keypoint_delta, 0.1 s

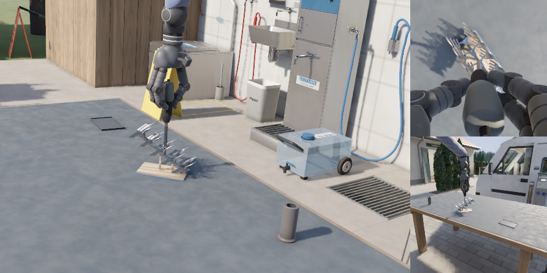R -78 426 1547, -1 100 -1, -79 -2 -62, 19, tips 0 -21 176, 15 21 178, -15 20 178. Base. Camera 657, 3 32 95, 100 -8 0

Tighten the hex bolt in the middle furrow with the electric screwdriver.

R500502499488500491512500510t500520492i500483494m500485495
